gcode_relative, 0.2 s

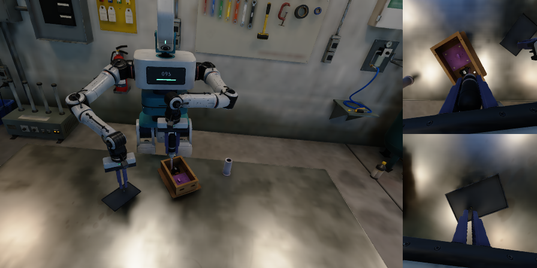R 527 -221 34, 0 0 -100, 24 -97 0, 10. L 472 8 185, 0 0 -100, -5 -100 0, 34. Base. Camera 1312 -71 855, -80 20 -56, 19 98 9

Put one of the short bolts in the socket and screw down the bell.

T1 G91 G1 X-0.4 Y-1.0 Z-2.8 A0.2 B0.3 C-0.1 S10.0
T2 G91 G1 X0.2 Y0.3 Z-4.1 A0.0 B0.0 C0.0 S24.2
